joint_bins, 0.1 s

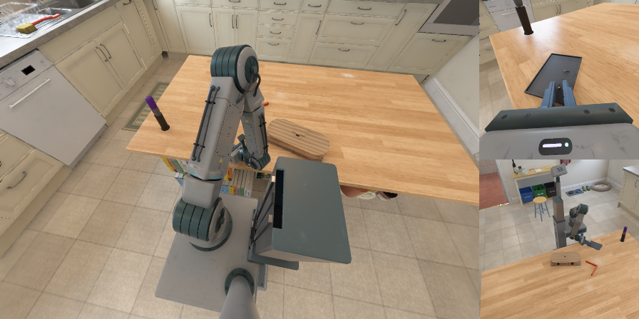R joints 96 48 -24 140 101 82 -1, 81 -381 17, 75 -50 -44, -55 -83 0, 14. Torso joints 431. Base. Head -80 58. Camera -65 82 668, 9 -52 -85, -99 -17 0

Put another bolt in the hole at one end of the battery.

128 128 128 128 128 128 128 32 128 128 128 128 128 128
